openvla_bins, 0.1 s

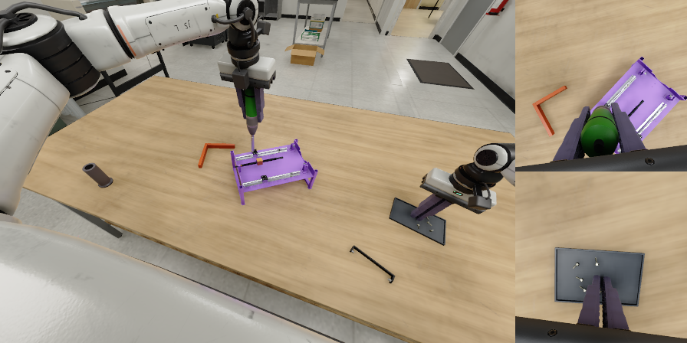R 514 139 572, 0 65 76, -76 -50 42, 5. L -14 -172 546, 8 49 87, 92 30 -26, 37. Base. Head 18 50. Camera 541, 0 -65 -76

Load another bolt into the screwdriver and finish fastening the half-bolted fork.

128 128 128 128 128 128 1 128 128 128 128 128 128 0 128 128 128 128 128
